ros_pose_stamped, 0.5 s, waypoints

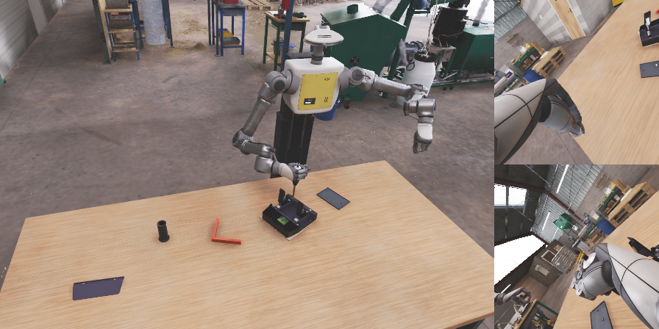R 566 -218 978, -1 100 1, 100 1 3, 0, tips 22 62 116, 21 39 76, 6 38 75, -10 34 69. L 608 336 1019, 0 0 -100, -91 42 0, 0, tips 19 -46 122, 20 -56 123, 7 -48 70, -11 -45 63. Base. Camera 1684 -879 1892, -78 24 -58, 27 96 4
right_pose: {position: {x: 0.5663, y: -0.2182, z: 0.9779}, orientation: {x: -0.488, y: -0.505, z: -0.508, w: 0.498}}
right_gripper: {position: 0.0000}
right_thumb: {thumb_x: 0.0220, thumb_y: 0.0617, thumb_z: 0.1161}
right_index: {index_x: 0.0213, index_y: 0.0389, index_z: 0.0757}
right_middle: {middle_x: 0.0064, middle_y: 0.0376, middle_z: 0.0751}
right_ring: {ring_x: -0.0098, ring_y: 0.0340, ring_z: 0.0689}
left_pose: {position: {x: 0.6083, y: 0.3364, z: 1.0186}, orientation: {x: -0.539, y: 0.842, z: 0.000, w: 0.001}}
left_gripper: {position: 0.0000}
left_thumb: {thumb_x: 0.0189, thumb_y: -0.0460, thumb_z: 0.1221}
left_index: {index_x: 0.0198, index_y: -0.0555, index_z: 0.1227}
left_middle: {middle_x: 0.0074, middle_y: -0.0477, middle_z: 0.0698}
left_ring: {ring_x: -0.0107, ring_y: -0.0453, ring_z: 0.0625}
base: {forward: 0.0000, left: 0.0000, turn_left: 0.000}

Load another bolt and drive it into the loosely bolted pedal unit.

right_pose: {position: {x: 0.5663, y: -0.2176, z: 0.9780}, orientation: {x: -0.489, y: -0.506, z: -0.507, w: 0.497}}
right_thumb: {thumb_x: 0.0232, thumb_y: 0.0687, thumb_z: 0.1119}
right_index: {index_x: 0.0221, index_y: 0.0468, index_z: 0.0607}
right_middle: {middle_x: 0.0064, middle_y: 0.0456, middle_z: 0.0631}
right_ring: {ring_x: -0.0108, ring_y: 0.0449, ring_z: 0.0598}
left_pose: {position: {x: 0.6081, y: 0.3366, z: 1.0186}, orientation: {x: -0.539, y: 0.842, z: 0.000, w: 0.001}}
left_gripper: {position: 0.0006}
left_thumb: {thumb_x: 0.0189, thumb_y: -0.0488, thumb_z: 0.1209}
left_index: {index_x: 0.0201, index_y: -0.0532, index_z: 0.1206}
left_middle: {middle_x: 0.0073, middle_y: -0.0478, middle_z: 0.0701}
left_ring: {ring_x: -0.0107, ring_y: -0.0453, ring_z: 0.0626}
base: {forward: 0.0000, left: 0.0001, turn_left: 0.000}
